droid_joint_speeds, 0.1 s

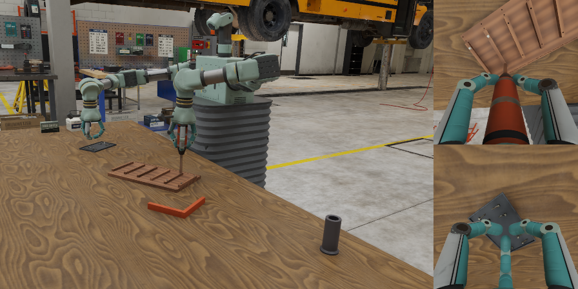R joints 81 26 -87 64 -130 104 -50, 620 -206 44, 0 0 -100, -57 -83 0, 13, tips 0 -15 132, 13 7 132, -13 7 132. L joints 117 63 -123 111 -106 88 -43, 442 350 131, 1 -7 -100, 50 -86 6, 26, tips 0 21 145, 18 -10 145, -18 -10 145. Torso joints 292. Base. Camera 1074 1505 502, -54 -80 -27, -83 55 4

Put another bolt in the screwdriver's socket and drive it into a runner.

[0.00, 0.00, 0.00, 0.00, 0.00, 0.00, 0.00, 0.91, 0.000, 0.000, 0.000, 0.000, 0.000, 0.000, 0.000, 0.000, 0.000, -0.09, 0.22, 0.07, -0.17, 0.29, -0.09, -0.39, 0.92, 0.000, 0.000, 0.000, 0.000, 0.000, 0.000, 0.000, 0.000, 0.000, 0.000, 0.000, 0.000, 0.00]
